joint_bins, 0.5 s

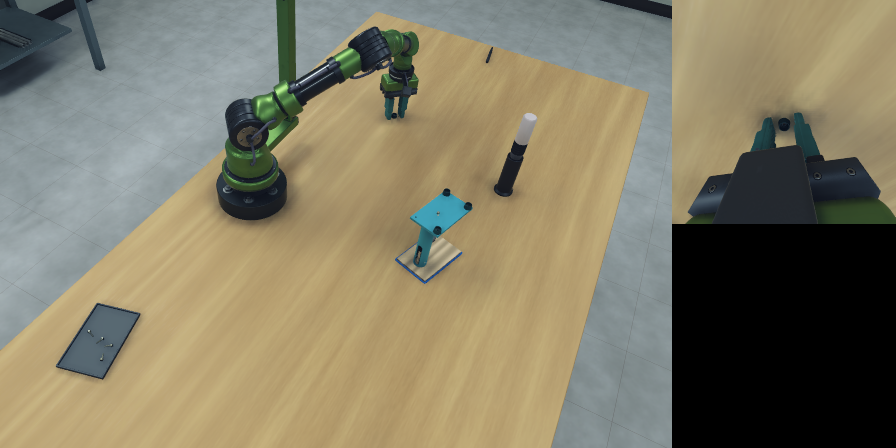R joints -43 59 48 79 -66 73 -57, 163 487 774, 0 0 -100, 71 71 0, 30. Camera 613 -773 1724, -30 61 -74, 87 48 4

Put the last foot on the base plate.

128 128 128 128 128 128 128 61
